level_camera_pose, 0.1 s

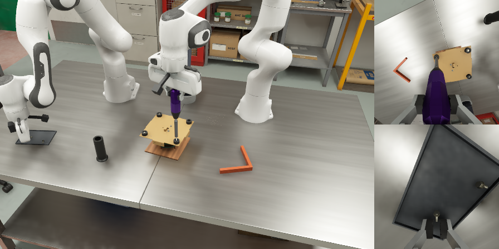R -705 871 1057, 0 100 0, 44 0 -90, 10. L -40 575 928, 0 100 0, -83 0 56, 34. Camera 1653, 0 61 80, 100 -1 0
R324718514500600500544500410010 L490644482500600500417500556034

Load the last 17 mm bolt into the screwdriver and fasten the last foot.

R324719514500600500544500410010 L490644482500600500417500556000
